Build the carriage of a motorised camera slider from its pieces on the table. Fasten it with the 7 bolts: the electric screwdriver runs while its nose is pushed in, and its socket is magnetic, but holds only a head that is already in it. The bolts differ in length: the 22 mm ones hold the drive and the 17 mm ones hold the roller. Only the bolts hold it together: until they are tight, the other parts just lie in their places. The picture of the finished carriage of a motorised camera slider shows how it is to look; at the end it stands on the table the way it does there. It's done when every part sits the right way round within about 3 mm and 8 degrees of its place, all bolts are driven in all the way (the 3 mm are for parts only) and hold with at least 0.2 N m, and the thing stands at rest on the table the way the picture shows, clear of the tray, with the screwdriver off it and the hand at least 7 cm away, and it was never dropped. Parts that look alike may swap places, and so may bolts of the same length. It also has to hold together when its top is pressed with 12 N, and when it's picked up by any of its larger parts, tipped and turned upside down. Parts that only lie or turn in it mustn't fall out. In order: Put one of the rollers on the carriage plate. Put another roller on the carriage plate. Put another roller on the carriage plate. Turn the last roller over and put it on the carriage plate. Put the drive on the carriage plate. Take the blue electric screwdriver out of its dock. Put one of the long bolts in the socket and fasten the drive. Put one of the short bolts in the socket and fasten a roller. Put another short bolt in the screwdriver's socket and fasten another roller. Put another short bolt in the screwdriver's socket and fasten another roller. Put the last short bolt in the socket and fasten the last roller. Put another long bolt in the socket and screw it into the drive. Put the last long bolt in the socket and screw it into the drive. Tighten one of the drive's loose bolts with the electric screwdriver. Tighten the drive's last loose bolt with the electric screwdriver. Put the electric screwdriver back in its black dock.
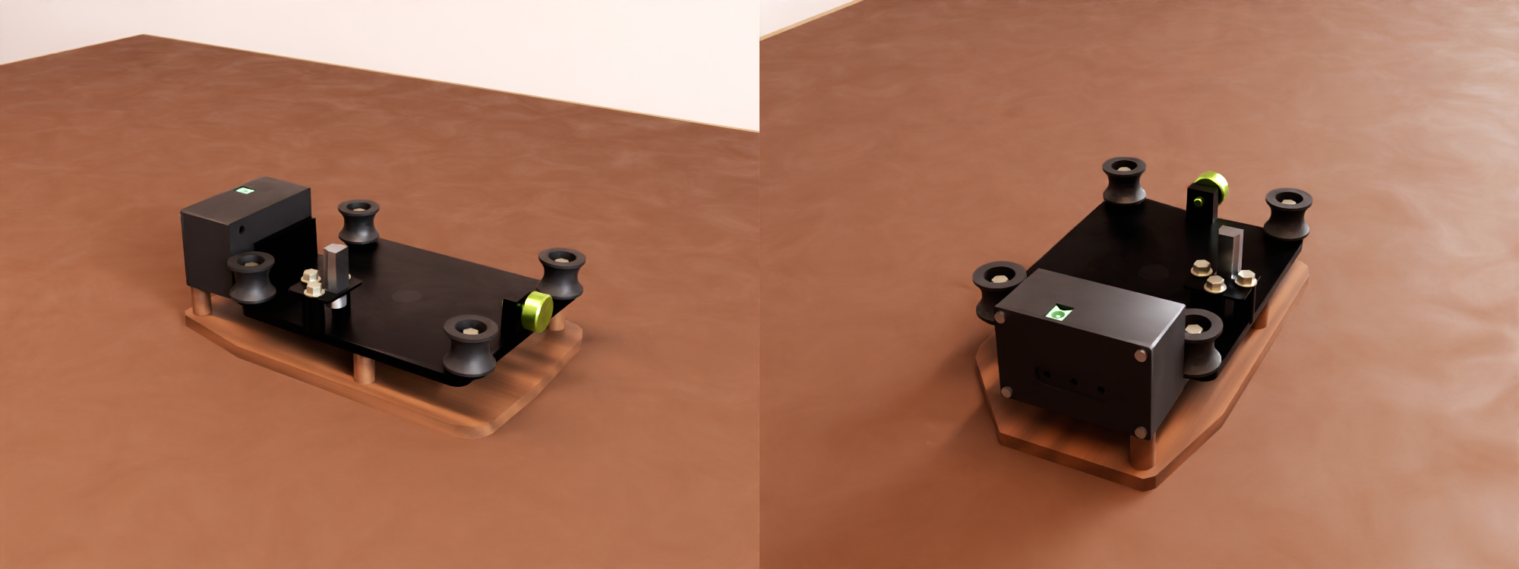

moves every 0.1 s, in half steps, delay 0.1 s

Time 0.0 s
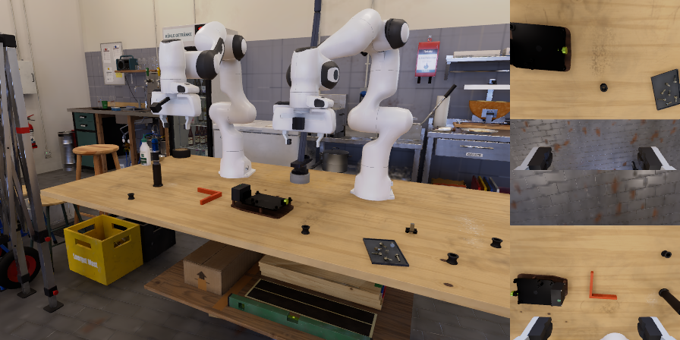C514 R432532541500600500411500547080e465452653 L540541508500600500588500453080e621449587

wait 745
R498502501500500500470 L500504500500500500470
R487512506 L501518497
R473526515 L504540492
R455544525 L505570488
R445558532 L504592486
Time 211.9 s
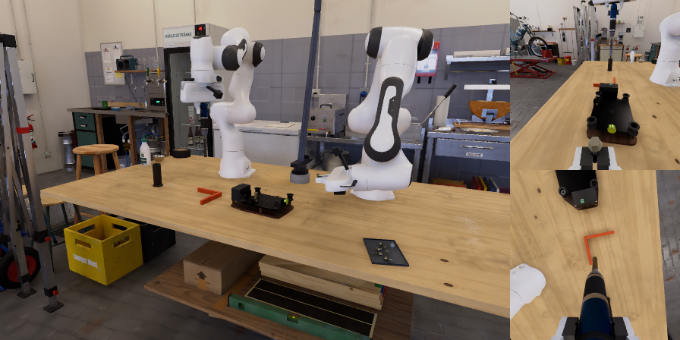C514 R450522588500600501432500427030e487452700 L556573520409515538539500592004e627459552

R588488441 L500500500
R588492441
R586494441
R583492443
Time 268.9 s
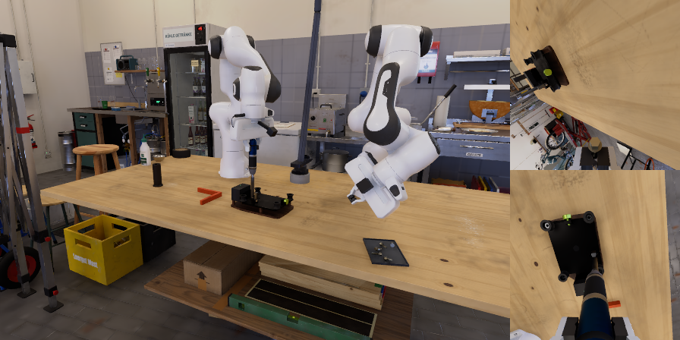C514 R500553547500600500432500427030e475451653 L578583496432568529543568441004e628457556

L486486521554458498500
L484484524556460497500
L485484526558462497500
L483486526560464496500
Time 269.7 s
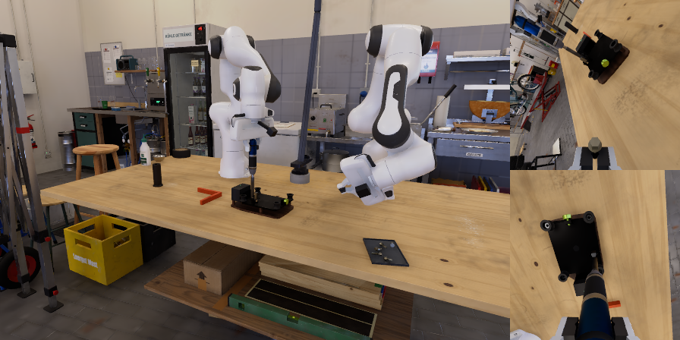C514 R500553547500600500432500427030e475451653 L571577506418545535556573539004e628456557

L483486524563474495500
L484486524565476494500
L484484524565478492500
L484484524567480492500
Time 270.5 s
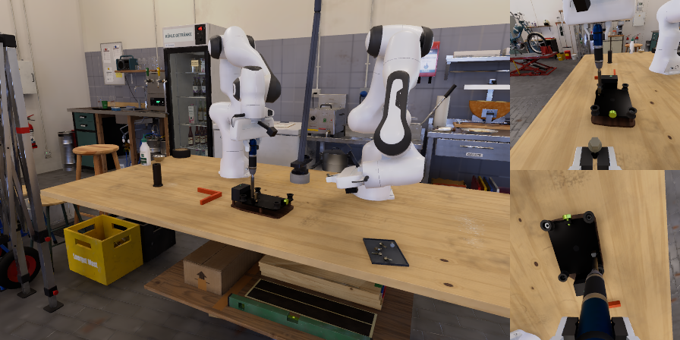C514 R500553547500600500432500427030e475451653 L562571516410521538539504592004e628457555

L464508518
L480504509
hold
hold
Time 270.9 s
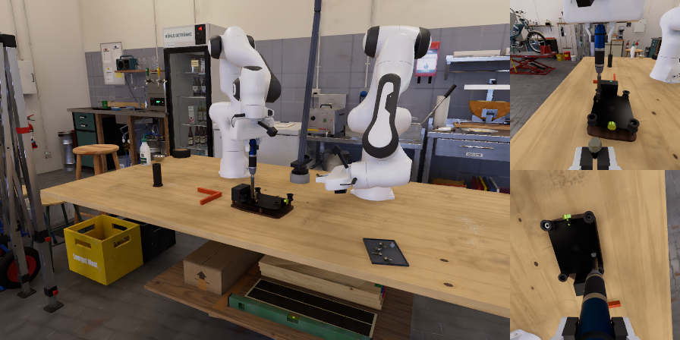C514 R500553547500600500432500426030e475451653 L556573520410519538539500592004e625458554

hold
hold
L500500500
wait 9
R500504500
R500500500500498500500
R500496500500496500500
R501496502
R500496500
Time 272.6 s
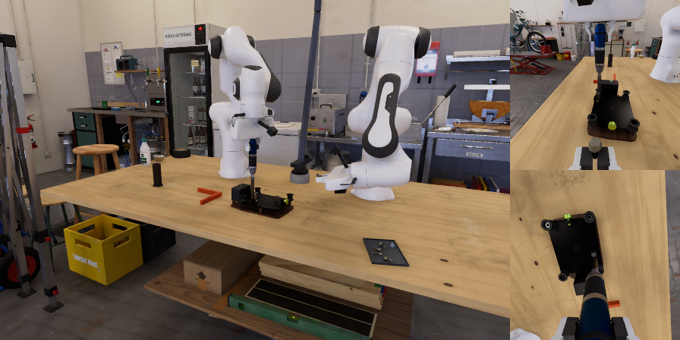C514 R500553547500600500433500426030e475451653 L556573520410519538539500592004e625458554

hold
R499494498502500499500
R500492500
R500492500
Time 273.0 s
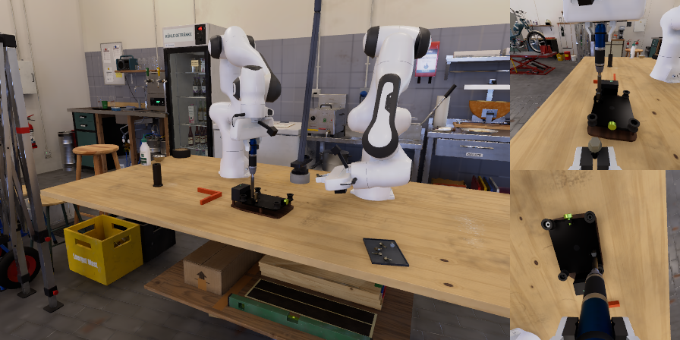C514 R500553547500600500434500425030e475451653 L556573520410519538539500592004e625458554

R500492500
R500494500
hold
hold
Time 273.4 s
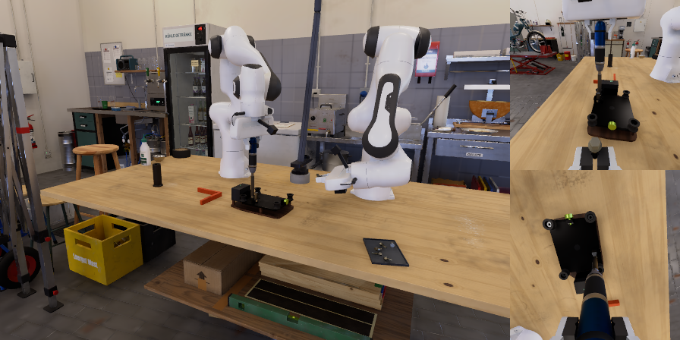C514 R500551547500600501434500425030e475451653 L556573520410519538539500592004e625458554

hold
R500498500
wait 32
R500496500
R500480500
R500460500
R506436498
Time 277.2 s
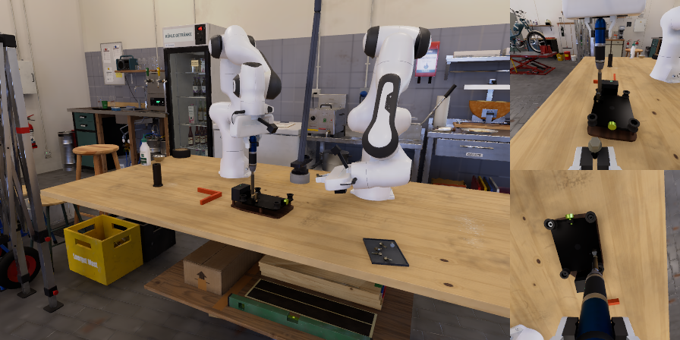C514 R500549547500600500434500425030e476451654 L556573520410519538539500592004e625458554

R515424493
R540424479
R564438465
R585452456500500500500
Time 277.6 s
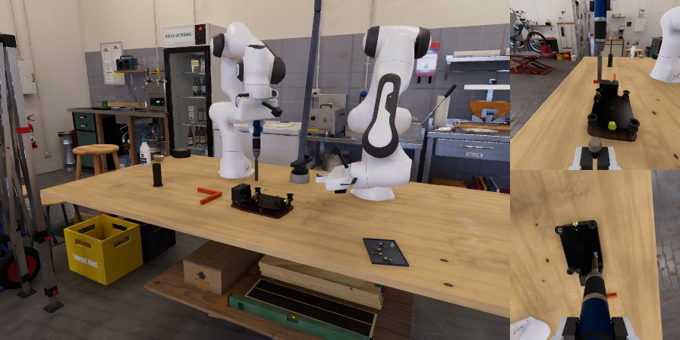C514 R505534545500600500433500425030e477450657 L556573520410519538539500592004e625458554

R591460455
R592464452
R591464450
R589462451500502500500
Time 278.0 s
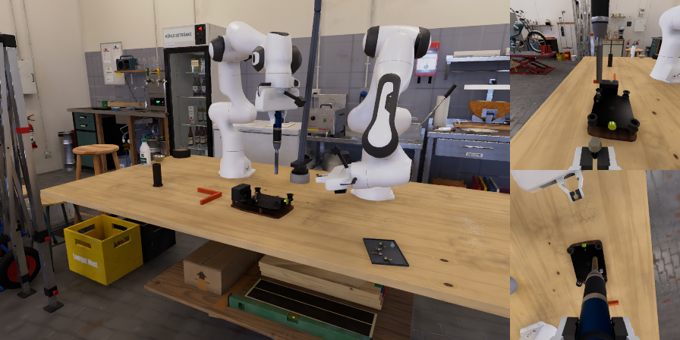C514 R524526535500600500433500426030e477454646 L556573520410520538539500592004e625458554

R586462454
R589464455
R589466457
R580468462
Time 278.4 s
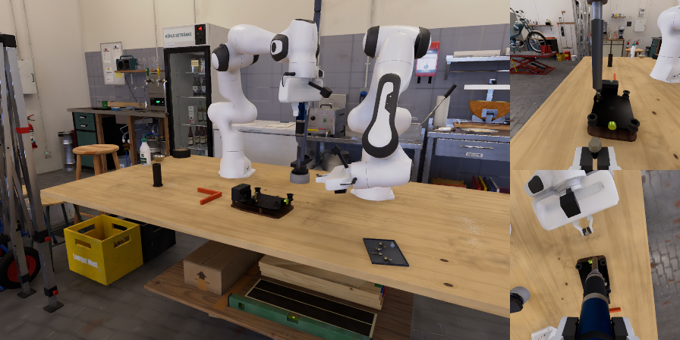C514 R543518526500600501432500426030e480463630 L556573520410520538539500592004e625458554

R567474466
R543494478
R524514490
R509512495
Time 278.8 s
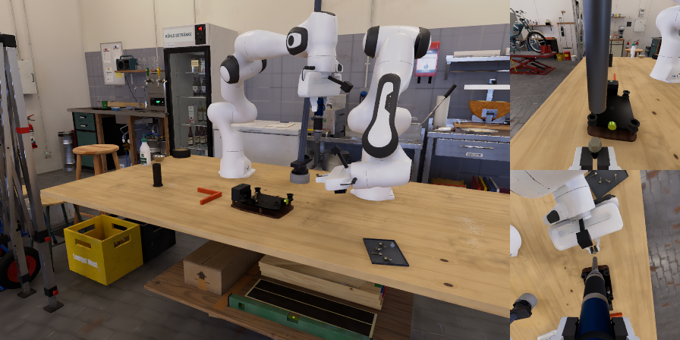C514 R555515520500600501432500426030e490474620 L556573520410519538539500592004e625458554

hold
R500496500
hold
hold
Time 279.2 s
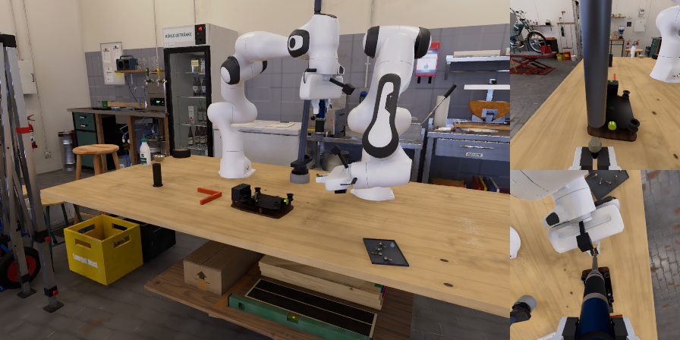C514 R556517520500600501433500426030e490475619 L556573520410519538539500592004e625458554

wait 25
R500504500
R501516497
R501526497
R499526498
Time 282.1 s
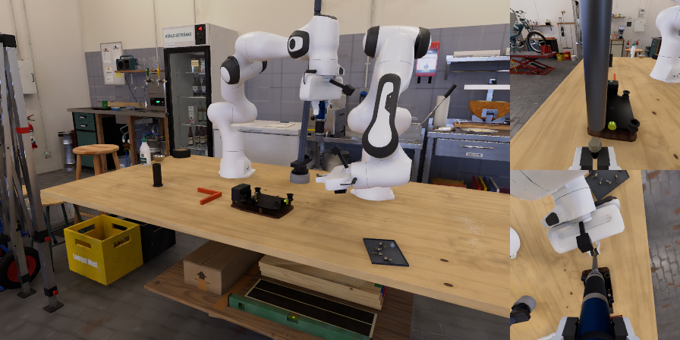C514 R556518520500600500433500426030e490475619 L556573520410519538539500592004e625458554

R502518499
R502512499
R502510499 L500498500
R500510500
